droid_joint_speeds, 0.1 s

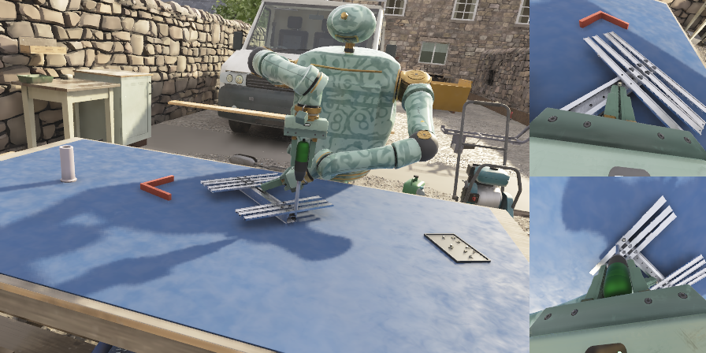R joints 111 1 -107 56 -102 97 5, 596 -7 177, 0 0 -100, 31 -95 0, 34. L joints 72 15 -93 83 -88 25 -47, 484 -139 45, 7 -87 -50, -100 -7 -1, 2. Torso joints 257. Base. Camera 1591 231 457, -90 -31 -31, -35 93 9

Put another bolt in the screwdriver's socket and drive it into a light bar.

[0.00, 0.00, 0.00, 0.00, 0.00, 0.00, 0.00, 0.78, 0.00, 0.00, 0.00, 0.00, 0.00, 0.00, 0.00, 1.00, 0.000, 0.000, 0.000, 0.00]
